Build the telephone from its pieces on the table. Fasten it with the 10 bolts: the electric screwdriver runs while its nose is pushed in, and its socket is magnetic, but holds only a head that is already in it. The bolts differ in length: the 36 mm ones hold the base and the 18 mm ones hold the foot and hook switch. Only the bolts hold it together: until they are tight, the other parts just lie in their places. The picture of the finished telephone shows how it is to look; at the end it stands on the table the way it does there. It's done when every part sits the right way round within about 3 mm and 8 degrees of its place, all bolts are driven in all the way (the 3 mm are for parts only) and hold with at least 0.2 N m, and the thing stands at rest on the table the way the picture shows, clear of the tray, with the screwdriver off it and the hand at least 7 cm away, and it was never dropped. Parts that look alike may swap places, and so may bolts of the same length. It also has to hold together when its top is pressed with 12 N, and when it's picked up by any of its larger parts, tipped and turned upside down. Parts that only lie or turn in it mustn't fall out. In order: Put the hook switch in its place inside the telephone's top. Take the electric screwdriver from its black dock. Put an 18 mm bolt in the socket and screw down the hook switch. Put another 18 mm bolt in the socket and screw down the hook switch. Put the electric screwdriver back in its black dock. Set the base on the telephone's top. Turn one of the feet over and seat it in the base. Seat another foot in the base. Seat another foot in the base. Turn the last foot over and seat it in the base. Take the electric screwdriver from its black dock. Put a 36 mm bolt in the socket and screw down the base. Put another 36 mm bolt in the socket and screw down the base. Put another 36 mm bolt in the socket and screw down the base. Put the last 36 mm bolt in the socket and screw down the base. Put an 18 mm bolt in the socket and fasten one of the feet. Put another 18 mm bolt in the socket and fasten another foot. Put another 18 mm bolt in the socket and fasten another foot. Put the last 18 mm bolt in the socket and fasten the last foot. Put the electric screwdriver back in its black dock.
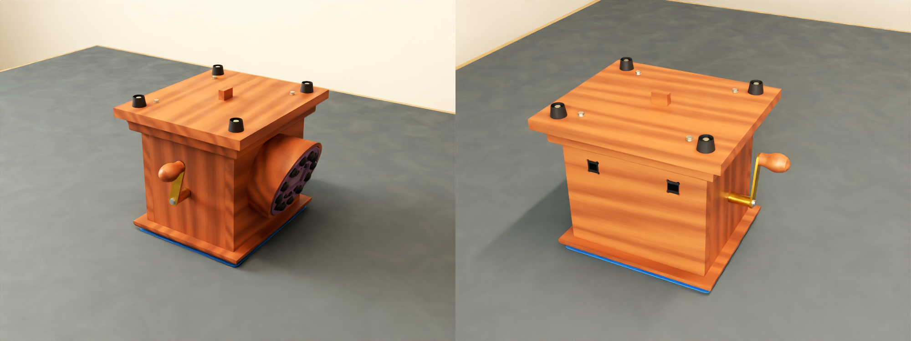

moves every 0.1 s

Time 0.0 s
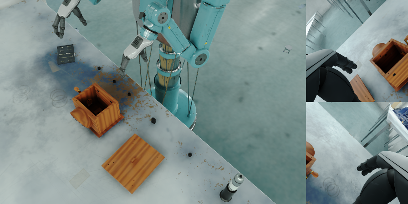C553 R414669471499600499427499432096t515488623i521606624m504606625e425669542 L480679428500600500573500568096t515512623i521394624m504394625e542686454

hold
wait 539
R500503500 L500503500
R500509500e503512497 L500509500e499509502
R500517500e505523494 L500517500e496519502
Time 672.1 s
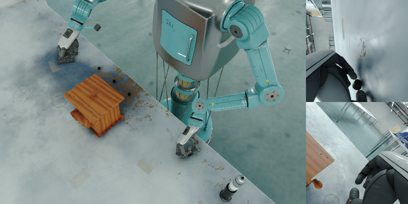C553 R407698456489598485441481421003t518534607i518560608m506544574e434673553 L540757370532570436588503547016t517474606i517431608m506456574e614698415

L500502501t500499500i500501500e502498496
L500502501500502501500t500498500i500503499
L500502501500502501500t501496499i501505498m500500497
Lt502495499
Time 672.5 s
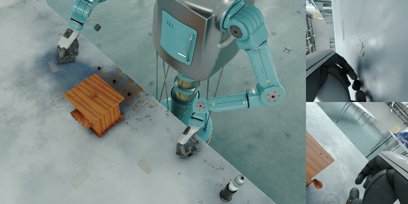C553 R407698456489598485441481421003t518534607i518560608m506544574e434674553 L540758371530570435589504545013t516473606i517434607m506456573e615697414

Li501503499m500500497
Lt501497500i500502500m500500497
Lt501498500m500500497
Lt501497500i500502500m500500497
Lt502497500i501503500m500500497
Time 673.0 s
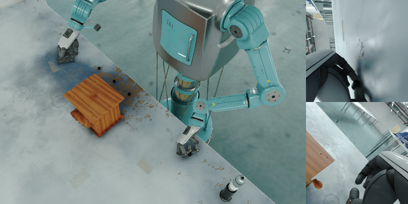C553 R407698456489598485441481421003t518534607i518560608m506544574e434674553 L540758371530570435589504545007t516469605i518437606m506456568e615697414

Lt502497500m500500497
Lt501497500i500503500m500500497
Lm500500497
Lt501497499i500503499m500499498
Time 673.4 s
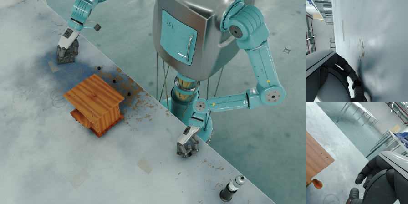C553 R407698456489598485441481421003t518534607i518560608m506544574e434674553 L540758371530570435589504545004t517467605i518439607m507456564e615697414

hold
Lt502496499i501504499m500499499
Lt501496499
hold
hold
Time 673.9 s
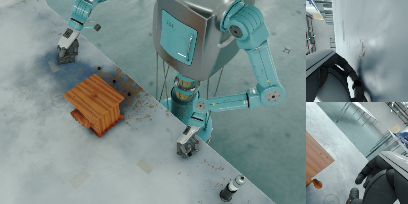C553 R407698456489598485441481421003t518534607i518560608m506544574e434674553 L539757371530570435589504545004t517466605i519439607m506455563e615697414

hold
L500500500
L500497500
L501491499i500504498
L501485499
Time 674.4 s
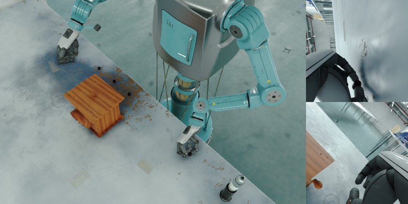C553 R407698456489598485441481421003t518534607i518560608m506544574e434674553 L540756371530570435589504545004t517466606i518439607m506455563e615697414

L500481500
L500482500
L500486500
L500492500
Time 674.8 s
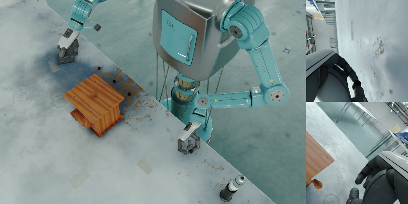C553 R407698456489598485441481421003t518534607i518560608m506544574e434674553 L540749371530570435589504545004t517466606i518440607m506455563e617695412

hold
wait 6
Li501505498
hold
hold
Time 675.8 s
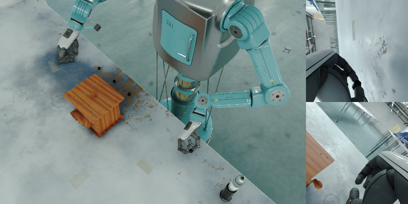C553 R407698456489598485441481421003t518534607i518560608m506544574e434674553 L540748371530570435589504545004t517467606i518440607m506455563e617695412

hold
hold
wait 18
Lt500496499
hold
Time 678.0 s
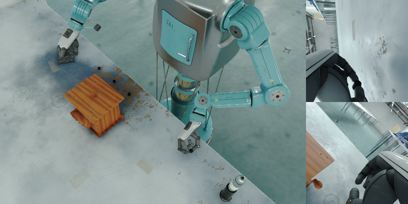C553 R407698456489598485441481421003t518534607i518560608m506544574e434674553 L540748371530570435589504545004t517467606i518440607m506455563e617695412

Lt500495498
hold
hold
Lt500495498
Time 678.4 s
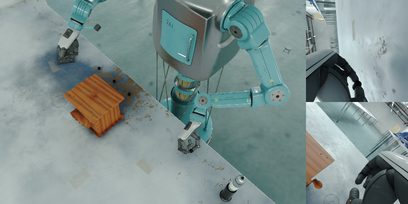C553 R407698456489598485441481421003t518534607i518560608m506544574e434674553 L540748371530570435589504545004t517467606i518440607m506455563e617695412

hold
hold
hold
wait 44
Li501504498
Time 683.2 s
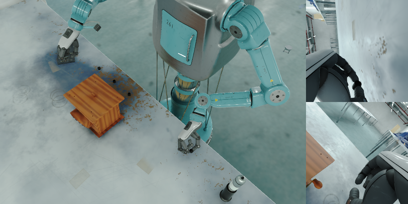C553 R407698456489598485441481421003t518534607i518560608m506544574e434674553 L540748371530570435589504545004t517467606i518440608m506455563e617695412

L499499500
L494498501502500501500
L488497502505500503500
L479495504510500505500
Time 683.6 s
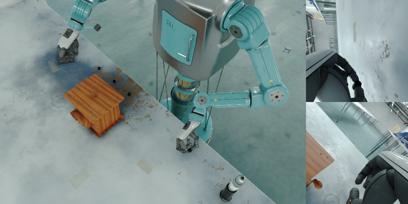C553 R407698456489598485441481421003t518534607i518560608m506544574e434674553 L537748371528572437589504545004t517467606i519440608m506455563e616695412

L472493507513501506500
L466490508516501508500
L463488509517501508500
L462488509517500509500
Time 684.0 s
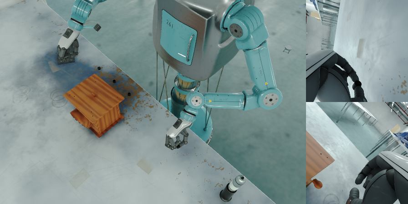C553 R407698456489598485441481421003t518534607i518560608m506544574e434674553 L524744375520586454589504545004t517467606i519440608m506455563e609698409

L463488509517500509500e475505490
L463487509517501509500
L462486510517501508500
L461486510517500508500
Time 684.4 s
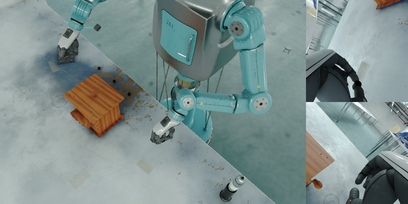C553 R407698456489598485441481421003t518534607i518560608m506544574e434673553 L509740379509596473589504545004t517467606i519440608m506455563e598700405

L462485510517500509500
L462483509517501509500
L462482509517501509500
L462482510517500509500
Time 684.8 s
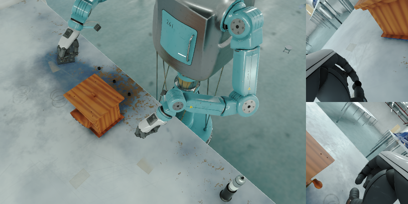C553 R407698456489598485441481421003t518534607i518560608m506544574e434673553 L491733384495600500589504546004t517466606i519440608m506455563e585702403

L463481510517500509500
L463480509517500509500
L463479509517501509500
L463478509517501509500
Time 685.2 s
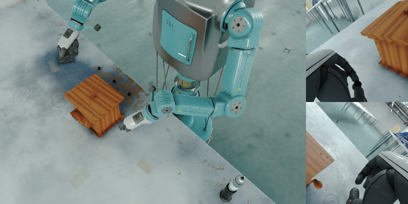C553 R407698456489598485441481421003t518534607i518560608m506544574e434673553 L474725389482595524588504547004t517466606i519440608m506455563e572702402

L463477509517500509500
L463477508517500509500
L464478508516500509500
L464482508516500509500e473492501
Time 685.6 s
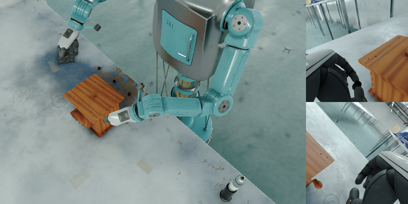C553 R407698456489598485441481421003t518534607i518560608m506544574e434673553 L458715393471584546588504547004t517466606i519440608m506455563e559699402

L464486507517500509500e477489495
L465492506517500509500e480486492
L466498505516500508500e481486493
L471504504513500507500e482489496
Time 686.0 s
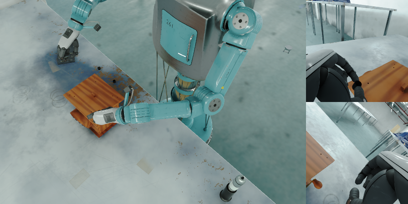C553 R407698456489598485441481421003t518534607i518560608m506544574e434673553 L443710396462566565588504548004t517466606i519440608m506455563e550694400

L478508503511500506500
L487509501507500504500
L494508500
L498505500
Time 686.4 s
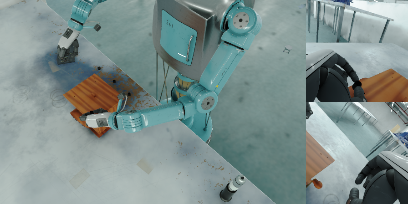C553 R407698456489598485441481421003t518534607i518560608m506544574e434674553 L436713397459556572588504548004t517466606i519440608m506455563e544692401

L500502500500499500500
L500501500
Lt501495497
hold
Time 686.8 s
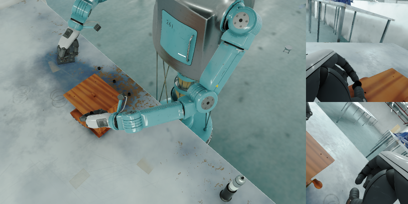C553 R407698456489598485441481421003t518534607i518560608m506544574e434674553 L436713397458556571587504548004t517466606i519440608m506455563e544692401

hold
hold
hold
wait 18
L500502500
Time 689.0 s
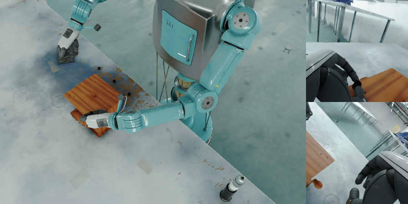C553 R407698456489598485441481421003t518534607i518560608m506544574e434674553 L436713397458556571587504548004t517466606i519440608m506455563e544692401

L500504500500501500500
L500507500
L500507500500501500500
L500507500
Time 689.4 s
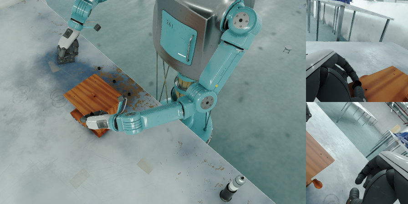C553 R407698456489598485441481421003t518534607i518560608m506544574e434674553 L436716397459556572588504547004t517466606i519440608m506455563e544692401

L500505500
L500503500
L500503500t500497499i500502499
Lt500499500i500501500
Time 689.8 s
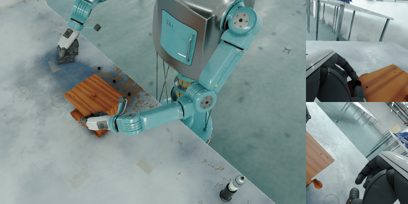C553 R407698456489598485441481421003t518534607i518560608m506544574e434674553 L436717397459556572588504547004t517466606i519440608m506455563e543692402

Lt500501500i500499500
Lt499502500i500498500
Lt499503500i500497500
Lt499503501i500498500
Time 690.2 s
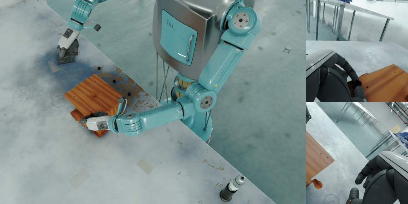C553 R407698456489598485441481421003t518534607i518560608m506544574e434674553 L436717397459556572588504547006t517467605i519438608m506455563e543692402

Lt499505501i499496500m500500501
Lt499507502i499496500m500501505
Lt499507502m500501506
Lt499506501m500500506
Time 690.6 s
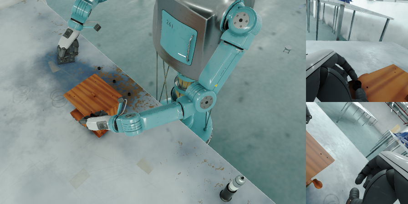C553 R407698456489598485441481421003t518534607i518560608m506544574e434674553 L436717397459556572588504547013t518472606i518434608m506456567e543692402

Lt499506500i500498500m500500506
L501501500t498505500m500500505
L501499499
L502496497t498501500m500500502
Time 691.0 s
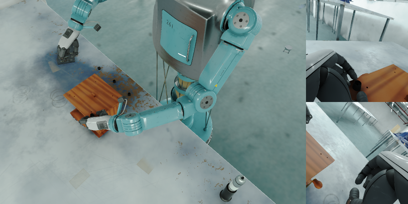C553 R407698456489598485441481421003t518534607i518560608m506544574e434674553 L436717397459556572588504547019t517478607i518432608m506456573e543692402

L504493494t498500499m500500502
L505489491t499498500m500500501
L505487490t501497500
L504489491
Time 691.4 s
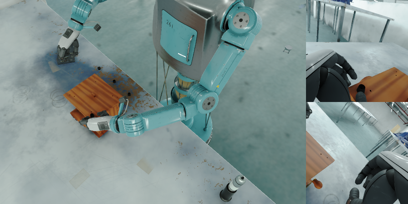C553 R407698456489598485441481421003t518534607i518560608m506544574e434674553 L438713393459556572588504547018t516476606i518432608m506456574e545691399

L503492494t501498500
L502496497
hold
L500500500
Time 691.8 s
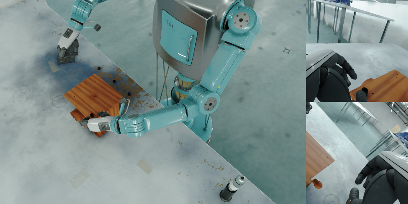C553 R407698456489598485441481421003t518534607i518560608m506544574e434674553 L439711392459556572588504547016t517474606i518432608m506456574e546691398

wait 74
R502501500t500499500 L501500500
R508503500 L504499498498500499500
R516505500501499499500t500497500i500502500 L510498495495500498500
R528508499502499499500 L517497491492499497500
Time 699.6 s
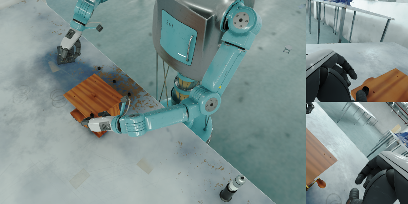C553 R410699456490598486442482421004t518533607i518561608m506544574e435674553 L441711391460559570588504547016t517474606i518432608m506456574e547691397

R539511498502499499500t500497500i499503500 L524497488489498496500
R546515498502498498500t500497500i499503500 L529496485487498495500
R548516498503498498500i499503500 L531494483485498494500
R548516498503498498500t500497500i500503500 L532494483485498494500
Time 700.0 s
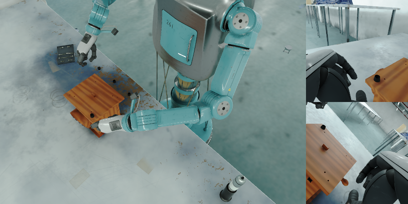C553 R425704456491599488443485419009t518530606i518564608m506544574e438680552 L451710386462571559587506549016t517474606i518432608m506456574e558692392

R547516498503498498500t500497500i500503500 L533494482485498494500
R546519498503498498500 L533493482485498494500
R543523498503498498500t499498500 L532492481485497494500
R538530498502498498500 L533492480485497494500
